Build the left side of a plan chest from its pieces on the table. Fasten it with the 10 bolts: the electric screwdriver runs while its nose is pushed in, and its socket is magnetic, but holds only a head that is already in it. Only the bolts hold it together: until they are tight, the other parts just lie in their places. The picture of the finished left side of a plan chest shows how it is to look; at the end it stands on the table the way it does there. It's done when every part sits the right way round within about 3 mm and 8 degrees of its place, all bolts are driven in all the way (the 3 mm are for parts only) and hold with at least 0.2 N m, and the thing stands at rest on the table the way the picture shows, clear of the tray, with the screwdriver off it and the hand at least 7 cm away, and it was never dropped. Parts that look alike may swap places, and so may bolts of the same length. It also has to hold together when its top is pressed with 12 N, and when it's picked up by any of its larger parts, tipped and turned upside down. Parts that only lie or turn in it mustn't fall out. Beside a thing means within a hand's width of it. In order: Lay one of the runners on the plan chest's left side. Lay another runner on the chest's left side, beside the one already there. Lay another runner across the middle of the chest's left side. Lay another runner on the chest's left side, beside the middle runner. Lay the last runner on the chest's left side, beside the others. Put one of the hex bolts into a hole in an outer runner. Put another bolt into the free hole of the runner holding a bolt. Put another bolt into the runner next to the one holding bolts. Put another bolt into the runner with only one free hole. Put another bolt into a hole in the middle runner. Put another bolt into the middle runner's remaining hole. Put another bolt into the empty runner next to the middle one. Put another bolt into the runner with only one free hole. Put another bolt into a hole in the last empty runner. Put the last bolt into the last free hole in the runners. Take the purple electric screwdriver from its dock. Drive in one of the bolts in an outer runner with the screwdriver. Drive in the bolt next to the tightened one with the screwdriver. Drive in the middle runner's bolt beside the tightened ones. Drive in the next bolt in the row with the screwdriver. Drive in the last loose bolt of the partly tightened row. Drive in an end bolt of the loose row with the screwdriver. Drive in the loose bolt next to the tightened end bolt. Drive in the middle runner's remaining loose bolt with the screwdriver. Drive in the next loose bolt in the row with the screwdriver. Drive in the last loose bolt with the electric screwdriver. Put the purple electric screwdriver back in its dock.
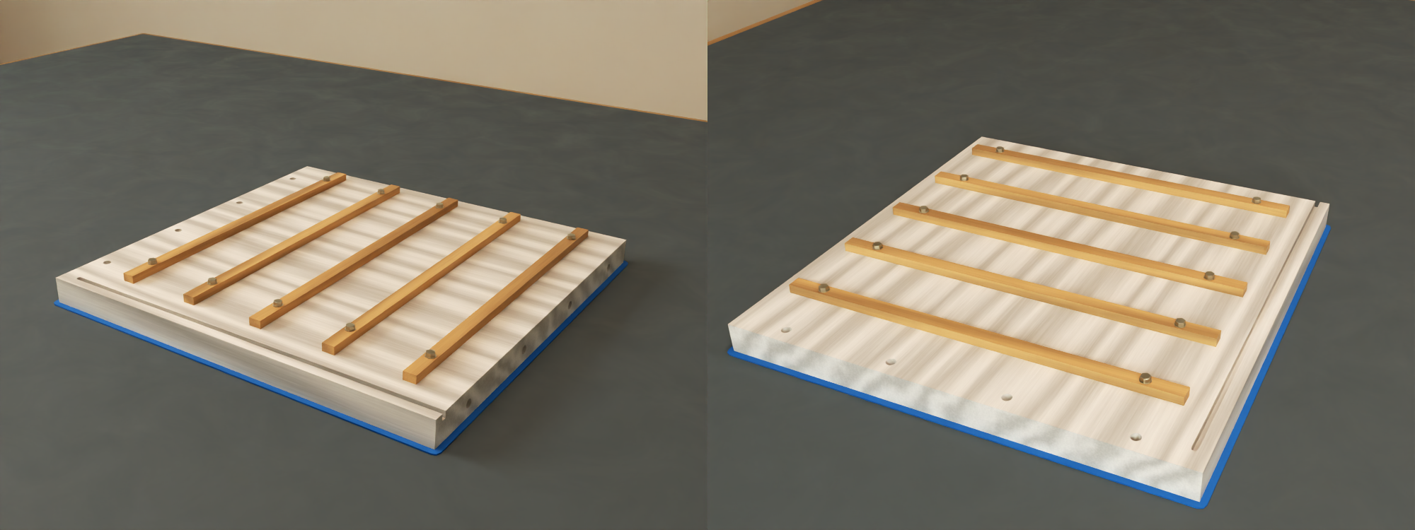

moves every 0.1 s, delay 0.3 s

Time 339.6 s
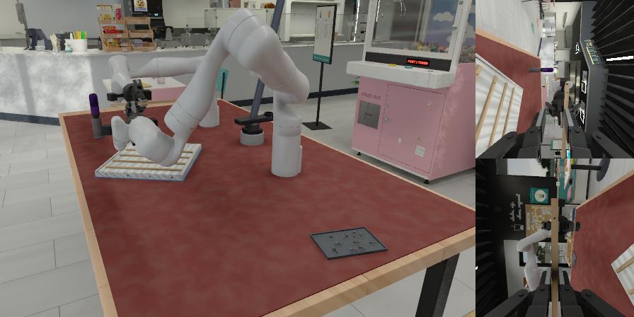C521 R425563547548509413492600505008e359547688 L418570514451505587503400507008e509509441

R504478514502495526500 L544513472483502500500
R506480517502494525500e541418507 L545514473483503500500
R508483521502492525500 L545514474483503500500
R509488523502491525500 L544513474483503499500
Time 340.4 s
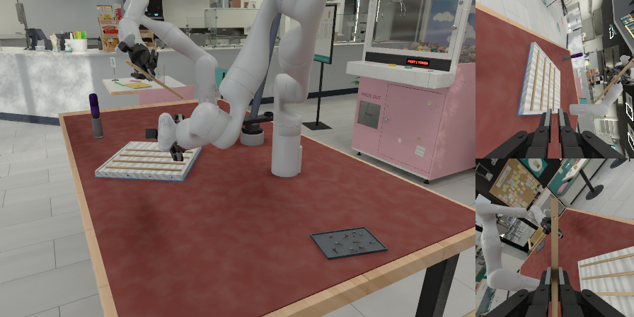C521 R428549562541548422425566502008e389480695 L455582490455543578505414550009e533486450

R505522518504486522500 L542512471483505498500
R503526515505486522500 L542512471483506498500
R503527512505485521500 L544512472483506498500
R503527511505484520500 L545511472484506497500
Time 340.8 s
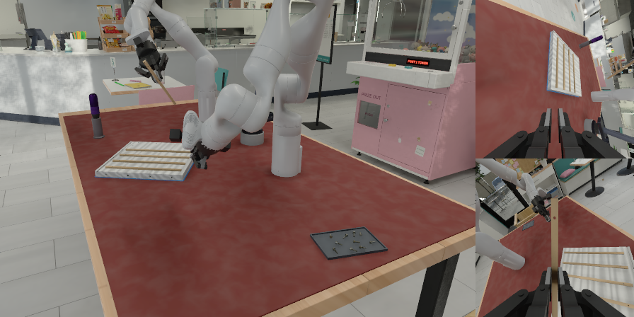C521 R429554571535563430409541490008e399471696 L471587480460560570507426567009e539480455

R503527509506483520500 L546510471484506497500
R503527508506483520500 L545510471484507497500
R502527508506482519500 L545511471484507496500
R501527507507481518500 L543512473485507496500
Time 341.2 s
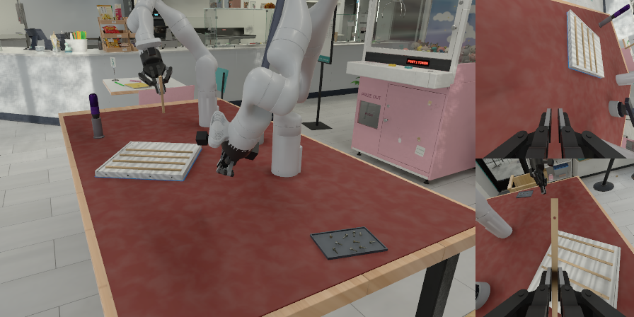C521 R428566576528578445406510467008e407464686 L493593466468578554512447584009e547472463

R501525505507481517500 L543511474485507496500
R501525504508481516500 L543512475485508496500
R502526505508480515500 L543511474485508495500
R502528505509479514500 L543512473485507495500
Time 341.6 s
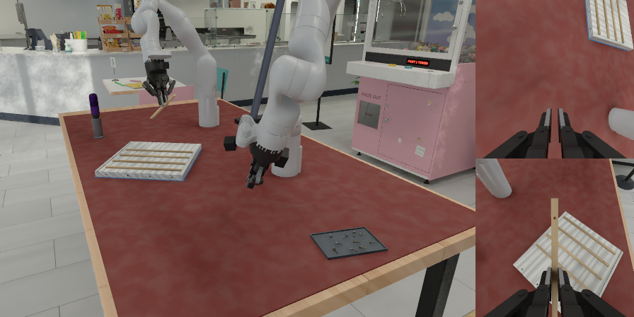C521 R428575578520588457417493445008e410461677 L510598455475588540518463591009e550469468

R501530505509479513500 L542511472485507494500
R500530505509479512500 L542511472486508494500
R499529505510478511500 L540512473486508494500
R500528504511478510500 L542514474487507494500
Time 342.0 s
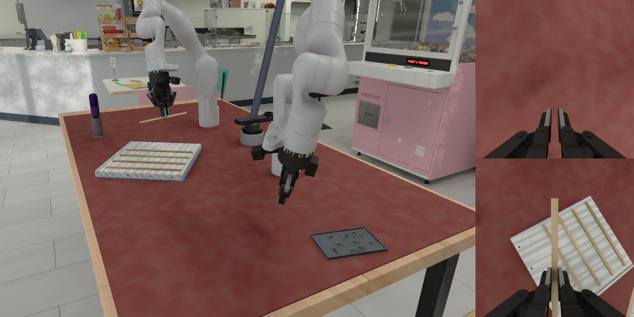C521 R428587579511596476443486419008e411463658 L531605442486597520528484595009e555466473

R501528503511479509500 L540515474489506495500
R502531503509482507500 L537515477492504496500
R502534503506489504500 L529516482496502497500
R502530502503494502500 L519514488498501499500
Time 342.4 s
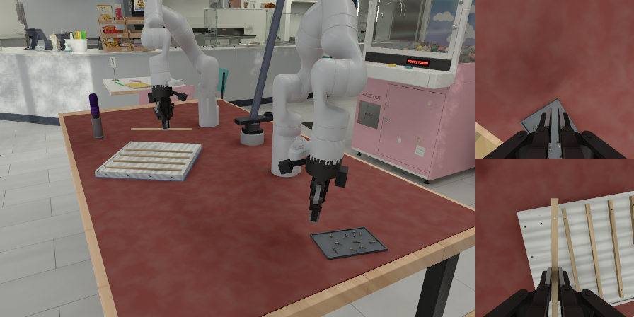C521 R427599579502600492474493404008e410469641 L549611430495600503537499593009e559466473

R502519501 L510512495
R501508501 L504507499
R500503501
hold
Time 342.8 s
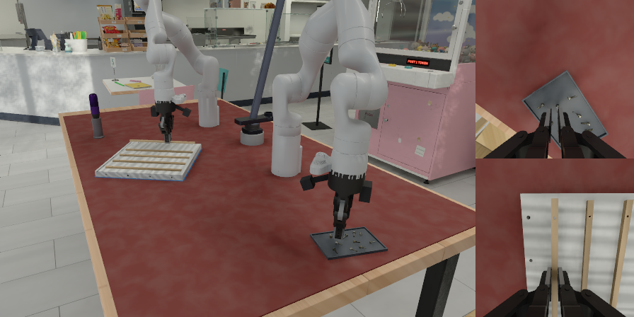C521 R428610579498600498486498401008e409475630 L558617425497600499539502592009e564471469

hold
hold
hold
hold
hold
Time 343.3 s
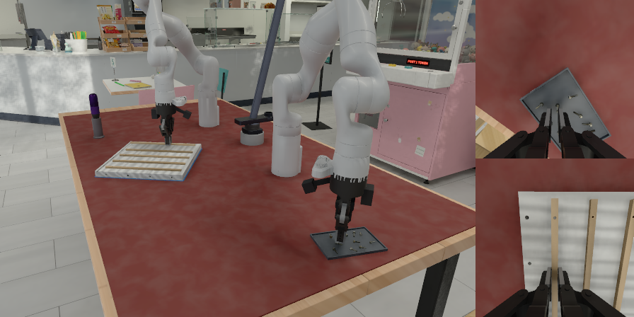C521 R428611579498600498485498401008e409476630 L558617425497600499539502592009e564471469

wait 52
R501501501
R501502502
R502503502501500500500
R502503502
R501504501
R500504500
R500503500
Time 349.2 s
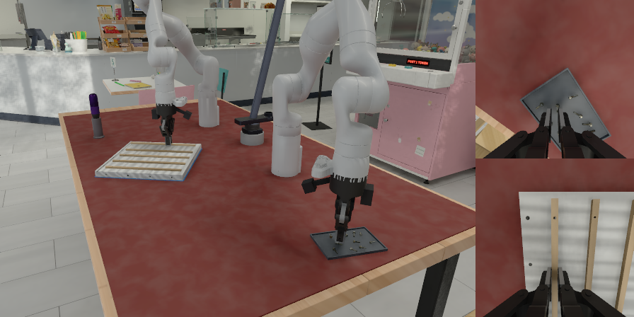C521 R428612580498600499485498401008e409476629 L558617425497600499539502592009e564471469

R500502500
R500502501
R501502501
hold
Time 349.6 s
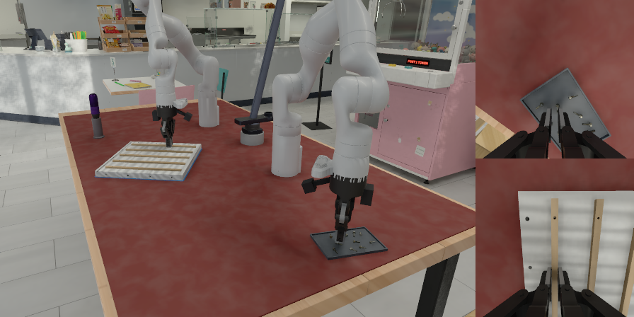C521 R429614580498600499485499401008e409477628 L558617425497600499539502592009e564471469

hold
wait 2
Re505499497
hold
hold
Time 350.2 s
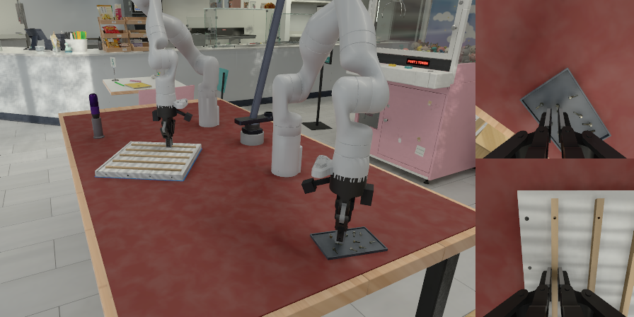C521 R429614580498600499485498401008e409477628 L558617425497600499539502592009e564471469

hold
hold
hold
hold
hold
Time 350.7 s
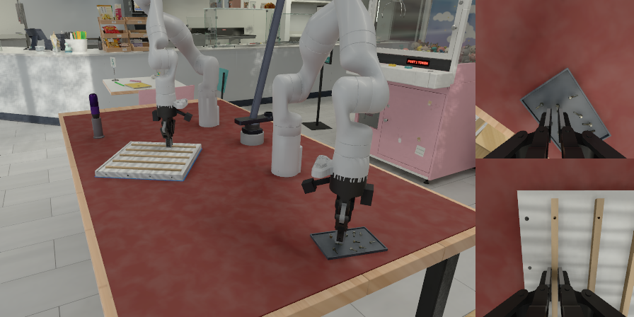C521 R429614580498600499485498401008e411476628 L558617425497600499539502592009e564471469

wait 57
R500502500500500500516 L500499500500501499500
L500496500500503499500
R500500500 L501494499500506500500
R499496500 L505494499500510500500
R498488499 L506499500500510500500
R499477500 L503505500500506500500
R500474499 L501509501
